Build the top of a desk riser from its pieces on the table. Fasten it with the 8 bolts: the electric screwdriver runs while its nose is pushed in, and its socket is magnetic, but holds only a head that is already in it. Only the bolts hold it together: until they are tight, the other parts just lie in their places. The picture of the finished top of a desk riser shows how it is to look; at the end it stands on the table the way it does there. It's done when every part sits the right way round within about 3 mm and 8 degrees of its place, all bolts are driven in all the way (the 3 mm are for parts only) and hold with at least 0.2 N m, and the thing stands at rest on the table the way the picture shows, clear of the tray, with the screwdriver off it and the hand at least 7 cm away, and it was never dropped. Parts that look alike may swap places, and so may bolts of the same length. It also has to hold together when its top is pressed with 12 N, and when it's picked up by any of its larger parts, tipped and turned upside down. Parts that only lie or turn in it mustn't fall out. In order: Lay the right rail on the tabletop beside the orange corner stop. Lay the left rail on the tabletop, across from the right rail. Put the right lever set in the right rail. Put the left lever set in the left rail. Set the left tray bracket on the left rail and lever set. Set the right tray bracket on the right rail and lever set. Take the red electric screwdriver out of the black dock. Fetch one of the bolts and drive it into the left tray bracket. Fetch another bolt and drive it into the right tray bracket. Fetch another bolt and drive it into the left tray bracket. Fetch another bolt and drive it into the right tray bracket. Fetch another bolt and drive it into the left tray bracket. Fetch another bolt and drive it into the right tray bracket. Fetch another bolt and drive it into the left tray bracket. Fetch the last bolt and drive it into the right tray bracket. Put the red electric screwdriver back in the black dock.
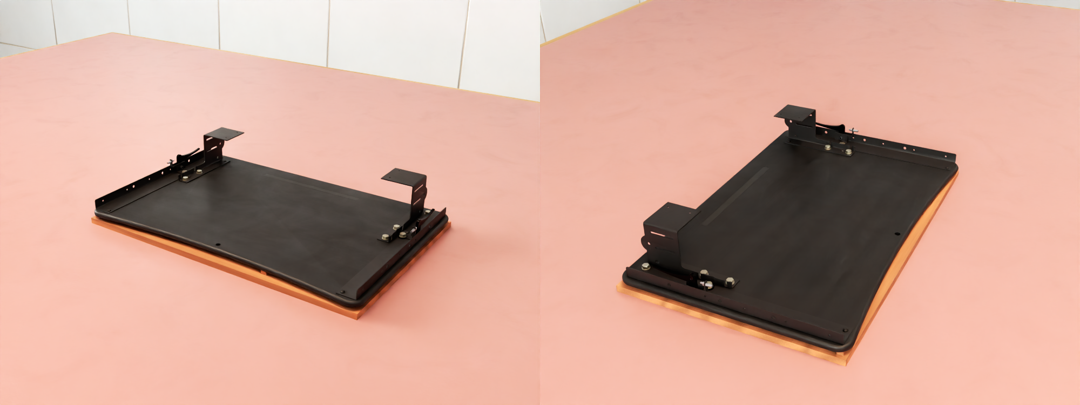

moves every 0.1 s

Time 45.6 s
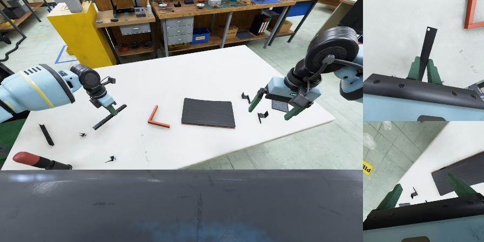C556 R579585316500600501404500529110e636538265 L414622346502600499580498440019e378550280 E500556

hold
hold
hold
hold
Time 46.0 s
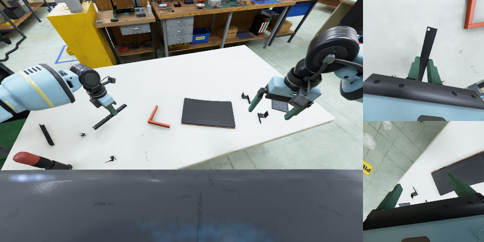C556 R579585316500600501404500529110e636538265 L414622346502600499580498440018e378550280 E500556

L500500500500500500505
hold
hold
hold
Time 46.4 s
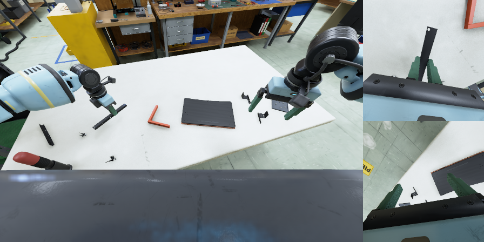C556 R579585316500600501404500529110e636538265 L414622346502600499580498440018e378550280 E500556

hold
hold
hold
hold
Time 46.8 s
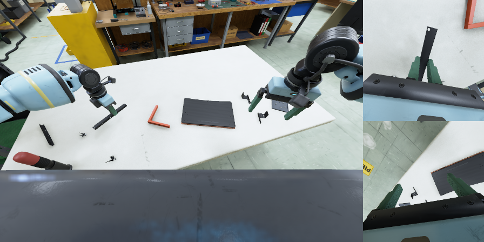C556 R579585316500600501404500529110e636538265 L414622346502600499580498440018e378550280 E500556

hold
hold
hold
hold
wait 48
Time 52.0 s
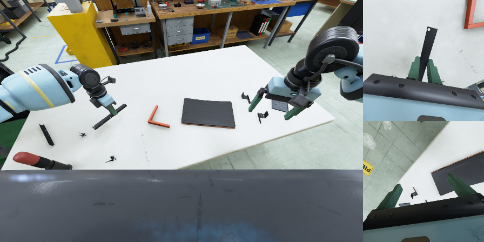C556 R579585316500600501404500529110e636538265 L414622346502600499580498440019e378550280 E500556

R498500500499500501500 L504500499500499499500
R496501500499501503495 L509500497499498497500
R491503500498502507500 L519500494497497493500
R486504499497503511494 L529500490496495490500
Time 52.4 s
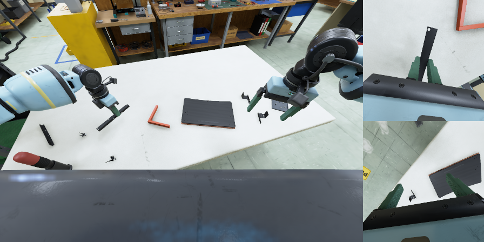C556 R576586316492600498405493531100e636538265 L421622344509600497582491443019e378551280 E500556

R482505498496504514500 L539500487495492487500
R479505499495504516495 L546499486494490484500
R477505499495504518500 L550497486493490483500e504507502
R477505500495505518494 L552497486493490483500
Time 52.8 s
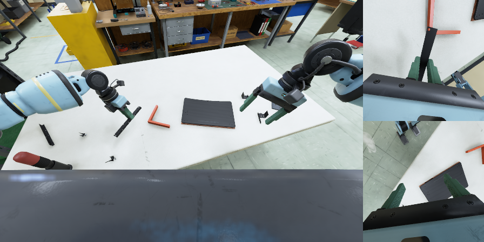C556 R566589316467594492412473538089e637542265 L441621338533594490584466458019e379555281 E500556

R478505499495505517500 L551498486493490483500
R478505498495505518495 L548498485491489483500
R478504499495505518500 L546497485489488483500
R478503500495505518494 L545496485488488483500e505514500
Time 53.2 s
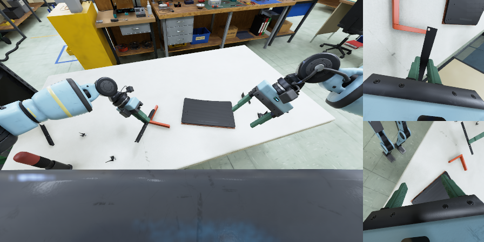C556 R556591315443581489425454548078e637546263 L462620331557581485578441479019e382561281 E500556

R477503500495504518500 L543496484486488482500
R477503499495504517495 L542496484485487482500
R478503499495505517500 L540495485485487483500
R479502500495505518495 L538492486484487483500
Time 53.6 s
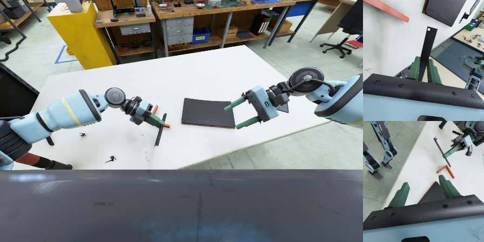C556 R547592315425565487440442555072e637551262 L479618325577562482563423505019e384569280 E500556

R479502501495505518500 L534490488483488483500e505517495
R479502501495505518494 L529488490483488484500
R480502500495505517500 L523485492482489485500
R480502500495505517495 L519482493481490485500
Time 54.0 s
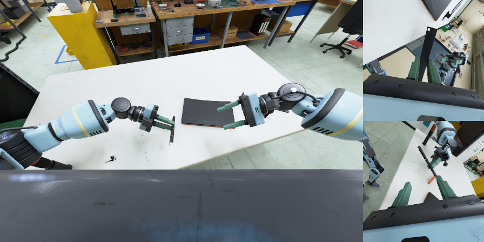C556 R537593315408539490464433565056e636559262 L493612320593533485537416541019e386577277 E500556

R480501500495504518500 L517480495481490486500
R480502501495504518496e492521501 L517480497480490486500
R479502501495505516500 L515482498482491487500e505522486
R478502500495505514500 L512485498485492489500
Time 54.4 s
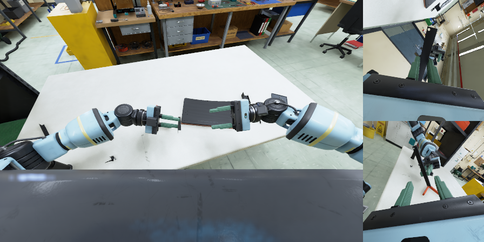C556 R528594316401514495487432572052e632568262 L499604319599511492513427567019e388585273 E500556

R476502498497503512500 L508489498489494491500e504518487
R473502499498502508500 L505492499493496494500
R472502499499501504500 L503497500496498497500
R474501499500500501503 L501498500499499499500
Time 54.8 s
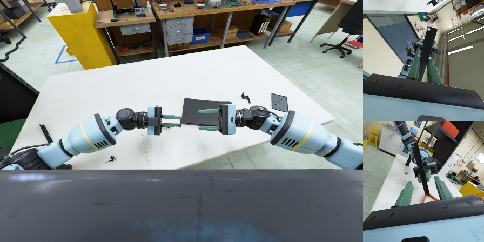C556 R516594315400503497496433574052e627577265 L501601319600502497504433574019e389590269 E500556

R480501499500500500500 L500500500
R487500499500500500496
R494500499
R498500500
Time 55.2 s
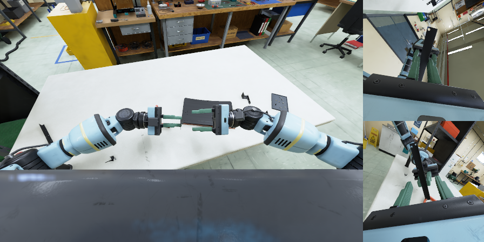C556 R511595315400503497495433574055e623579267 L501601319600503497504433574019e389590269 E500556

R500500500500500500505
R500500500
hold
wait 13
R499500500500500500495
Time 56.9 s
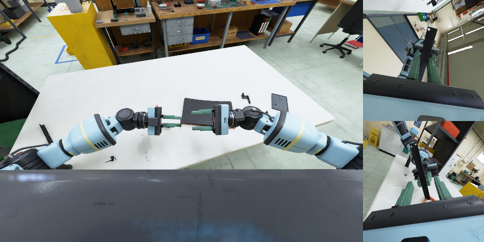C556 R511595315400503497495433574050e623579267 L501601319600503497504433574019e389590269 E500556

R497499500
R494499500500500500495
R491498500
R488498500500500500495
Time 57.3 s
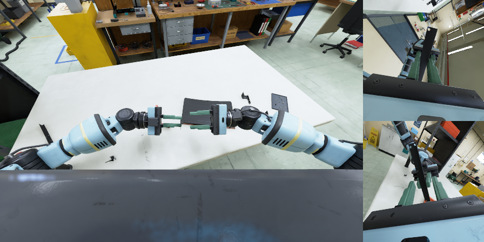C556 R509594315400503497496433574041e622580269 L501601319600503497504433574019e389590269 E500556

R487498501
R487498501500500500495e494498508
R489499500 Le501502498
R491500500500501500495
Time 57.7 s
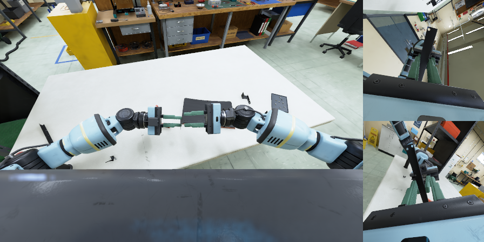C556 R504593315400503496495433574031e619580272 L501601319600503497504433574019e389590269 E500556

R494501499
R496500499500500500495
R497500500
R498500500500500500495
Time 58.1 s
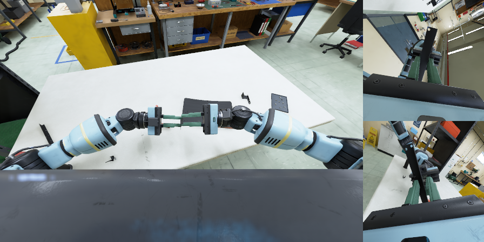C556 R501594315400503497496433574021e618580273 L501601319600503497504433574019e389590269 E500556

hold
R500500500500500500495
hold
R500500500500500500497
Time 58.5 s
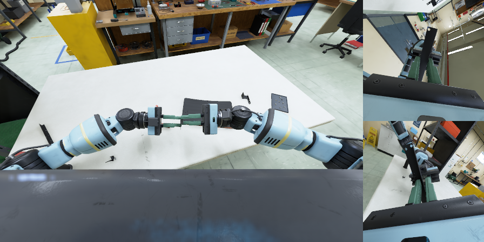C556 R501594315400503497496433574011e618580273 L501601319600503497504433574019e389590269 E500556

hold
R500500500500500500497
hold
hold
hold
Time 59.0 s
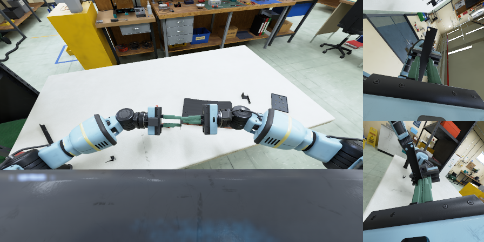C556 R501594315400503497496433574000e618580273 L501601319600503497504433574019e390590269 E500556

hold
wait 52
L500500500500500500514
L500500500500500500510
hold
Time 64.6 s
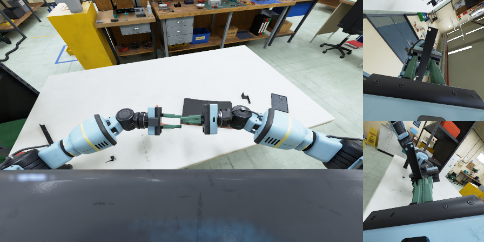C556 R501594315400503497496433574000e618580273 L501601319600503497504433574029e389591269 E500556

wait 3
L499500500
L497500500
L493499500500500500504
L488499501e496503492
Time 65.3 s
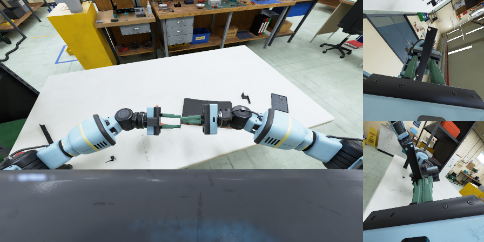C556 R501594315400503497496433574000e618580273 L500601319600503497504433574033e389590268 E500556

L481499501500500501508
L474499500500500503500
L468497499500500506507
L463497499500500511500
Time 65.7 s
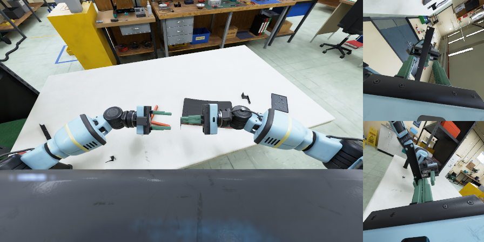C556 R501594315400503497496433574000e618580273 L489600319600508498507434574048e382587264 E500556

R501501500501499498500 L462495500501500517500
R503503499502498494500 L464494500501501522500
R506506499504496490500 L465493500501501524500
R509510499506494485500 L465493499501500526500
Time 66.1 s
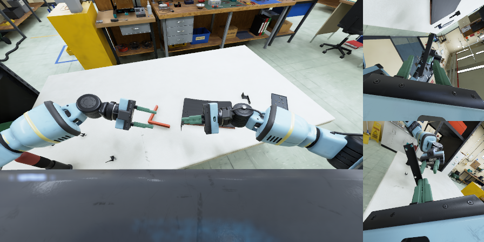C556 R502595315401509495490432572000e619576275 L475598319594533497524437573048e371569263 E500556

R512513499507493481500 L465493499500500526500
R514515499509492478500 L465492499500500526500
R515516499509491477500 L463492499501500527500
R516515499509491477500e497461517 L462490500501501527500
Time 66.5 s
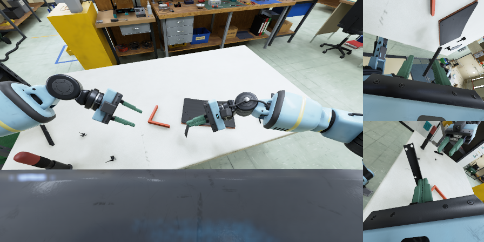C556 R507601315409539487462431561000e620561282 L459595318574567498547450573048e366556262 E500556

R516515498510491476500 L461490500500501526500
R516514499510491476500 L461491498500500526500
R517514500509491476500 L462491498501500526500e500481504
R518514500509491476500 L461489498501500526500
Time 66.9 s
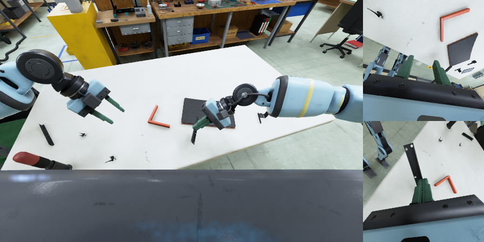C556 R515608314434573484428445542000e617545288 L439590317537593499564475572048e365547263 E500556

R518513500509491477500 L464489498500500525500
R517514501509491477500 L469491498500501522500
R517513502510491476500 L477493498500501516500
R518511501510491476500e474475514 L485495499500501511500
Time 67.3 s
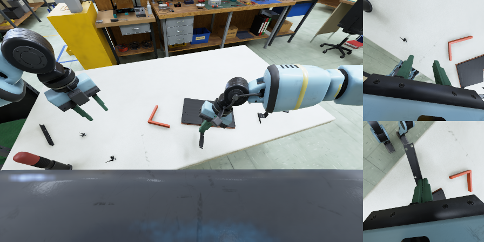C556 R522613314462592488410466527000e609535294 L426586317508600501569494572048e366543265 E500556

R517509502509492478500 L492497499500500506500
R515508503507493481500
R511506502505494485500
R507504502504496490500
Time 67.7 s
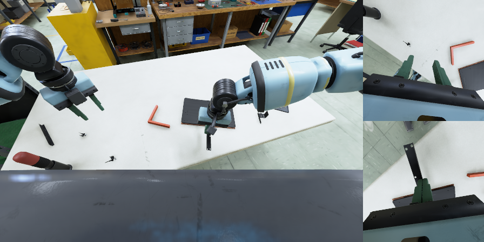C556 R530617315495600498401495512000e599527298 L423584316500600501569499572048e366542265 E500556

R504502501503498495500
R502501500
hold
hold
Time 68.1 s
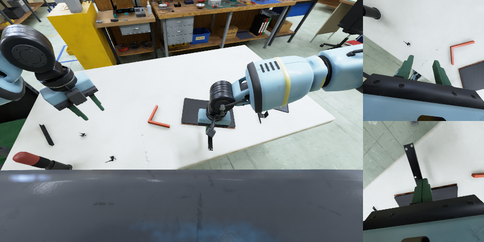C556 R531618316500600501401500510000e597527299 L423585316501600501569499572048e366542266 E500556

hold
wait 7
B503502500
B510507500
B520515500
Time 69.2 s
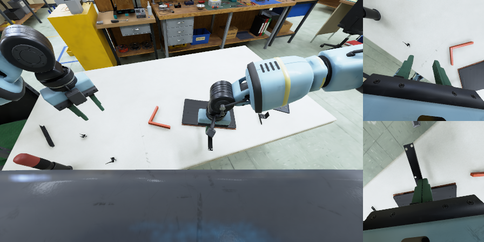C556 R531618316499600501401499510000e597527299 L423584317500600501569499572048e366542265 E500556

B529522500
L497502504499500500500 B537527500
B542530501
B544532501
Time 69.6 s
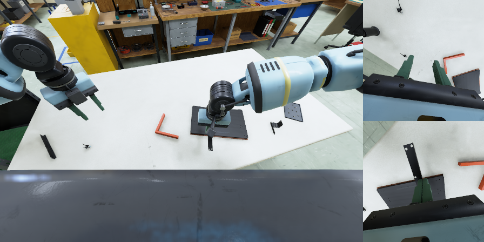C556 R531618316500600501401499510000e599527296 L423584316500600500569500572048e368542263 E500556

B544532500
B541530500
B536526501
B529521501
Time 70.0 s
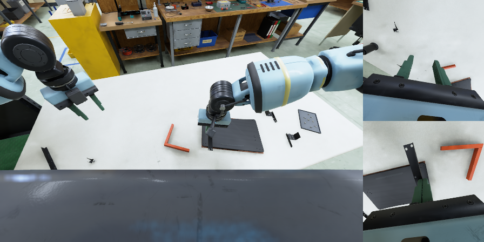C556 R531618315500600500401500510000e598527298 L424585316500600500569500572048e367542265 E500556

R502499498500500500500 B520515500
B510508500
R501499498 L501499497
hold
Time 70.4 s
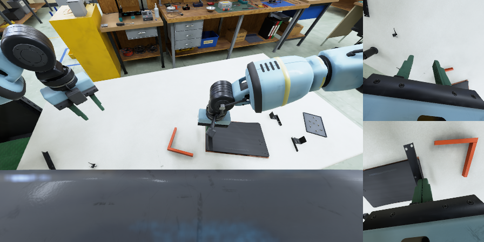C556 R531618315500600500401500510000e597527299 L423585316500600500569500572048e366542266 E500556

hold
hold
hold
hold
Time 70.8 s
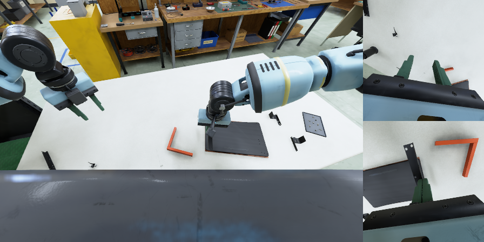C556 R531618315500600500401500510000e597527299 L423585316500600500569500572048e366542266 E500556

hold
hold
hold
hold
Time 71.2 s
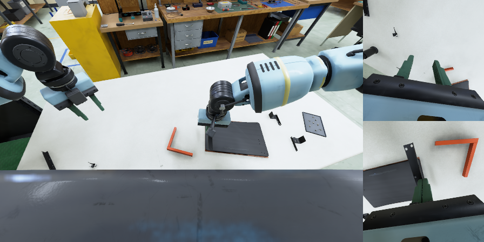C556 R531618316500600500401500510000e597527299 L423585316500600500569500572048e366542266 E500556

hold
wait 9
R500501501
R502503503
R503507505
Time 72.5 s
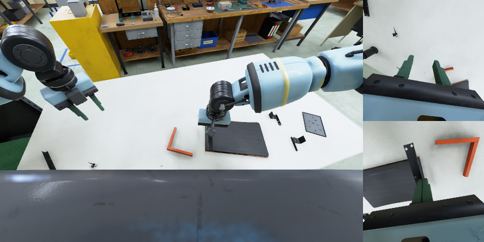C556 R532619316500600500401500510000e597527299 L423585316500600500569500572048e366542266 E500556

R506514509
R508521513
R510527517
R511530519
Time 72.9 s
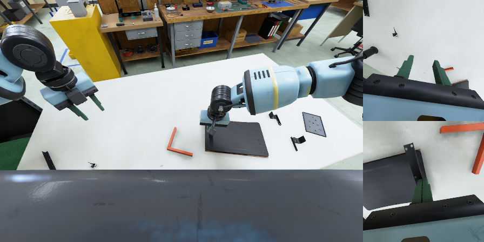C556 R535627322500600500401500510000e597533300 L423585316500600500569500572048e366542266 E500556

R511527518
R509522514
R506515509
R504509505
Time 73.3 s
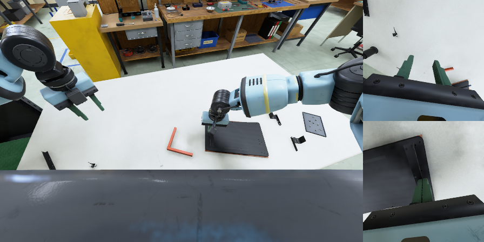C556 R539637328500600500401500510000e597540300 L423585316500600500569500572048e366542266 E500556

R502504503
hold
hold
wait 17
R499500500
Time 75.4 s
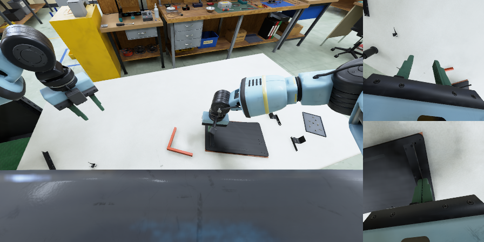C556 R539638329500600500401500510000e597541300 L423585316500600500569500572048e366542266 E500556

R497501499
R495502497
R492504497e492499503
R491505497501500500500
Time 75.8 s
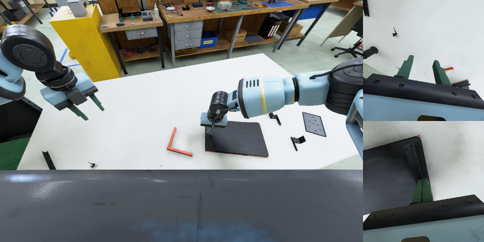C556 R537639328500600500401500510000e595541301 L423585316500600500569500572048e366542266 E500556

R493506498
R496506498
R498505500
R500505500
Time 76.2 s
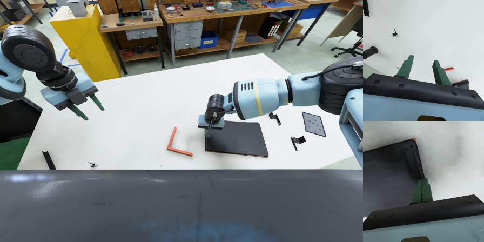C556 R535642327500600501401500510000e593542302 L423585316500600500569500572048e366542266 E500556

R500503500
R500502500
hold
R500500500
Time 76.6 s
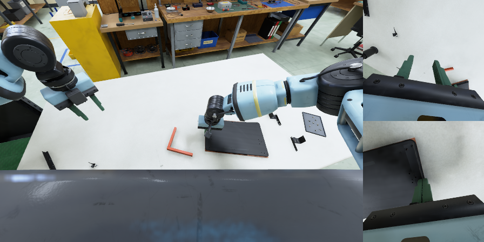C556 R535643327500600501401500510000e592543302 L423585316500600500569500572048e366542266 E500556

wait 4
R500500501
hold
R499501500
R500502500
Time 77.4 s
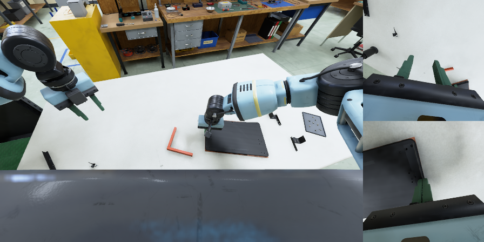C556 R535643327500600501401500510000e592543302 L423585316500600500569500572048e366542266 E500556

R500502500
R500502500
R501503500
hold
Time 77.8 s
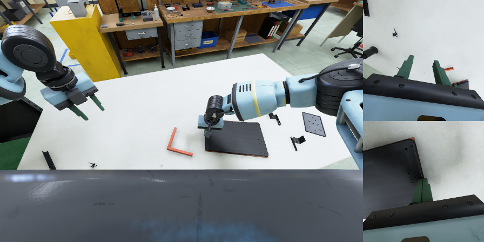C556 R535643328500600501401500510000e592544302 L423585317500600500569500572048e366542266 E500556

R501503501
hold
R500503500
hold
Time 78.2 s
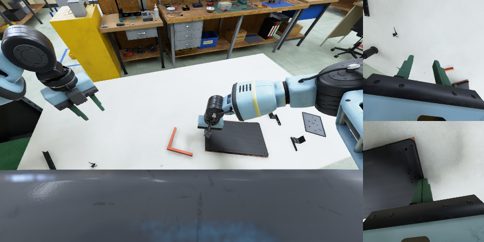C556 R535643328500600501401500510000e592544302 L423585317500600500569500572048e366542266 E500556

R501503499
hold
R501502500
hold
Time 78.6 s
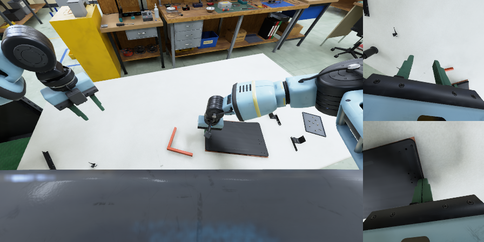C556 R535644328500600501401500510000e592544302 L423585316500600500569500572048e366542266 E500556

hold
hold
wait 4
R501500500
R501498499
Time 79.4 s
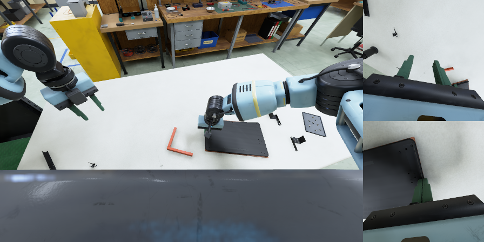C556 R535643328500600501401500510000e592544302 L423585316500600500569500572048e366542266 E500556

hold
hold
R500500500
R500502500
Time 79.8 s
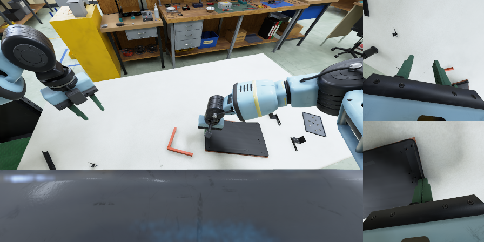C556 R535643327500600501401500510000e593543302 L423585316500600500569500572048e366542266 E500556

hold
R500502500
R500502500
R500503500
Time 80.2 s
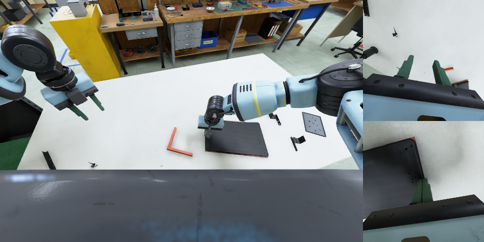C556 R535644327500600501401500510000e592544302 L423585317500600500569500572048e366542266 E500556

hold
R500503500
hold
R499502499
R500502499
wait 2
